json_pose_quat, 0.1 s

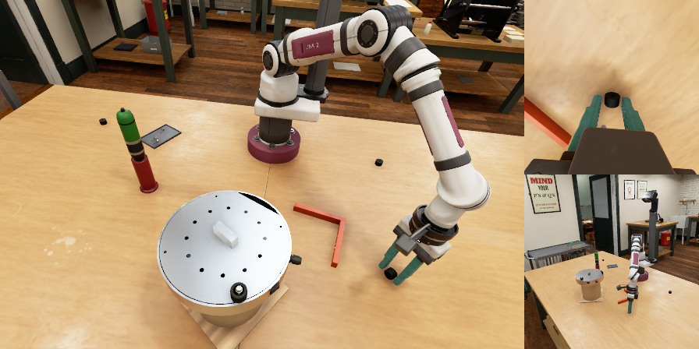R 404 293 22, 6 -9 -99, 81 59 0, 29. Camera 715 33 552, -72 -6 -69, -13 99 5
{"arm": {"position": [0.404, 0.293, 0.022], "rotation": [0.047, 0.454, 0.889, -0.024], "gripper": 0.029}}

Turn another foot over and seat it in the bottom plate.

{"arm": {"position": [0.406, 0.292, 0.022], "rotation": [-0.028, 0.455, 0.890, 0.014]}}
